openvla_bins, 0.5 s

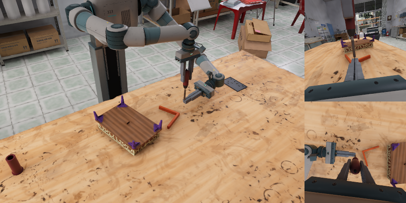R 182 -124 1306, 1 81 59, -84 33 -43, 35. L 193 -4 1403, -81 49 -31, -56 -51 65, 2. Base. Camera 1684, 0 -79 -62

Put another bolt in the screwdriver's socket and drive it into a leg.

128 129 128 129 184 172 0 128 128 128 128 128 128 0 128 128 128
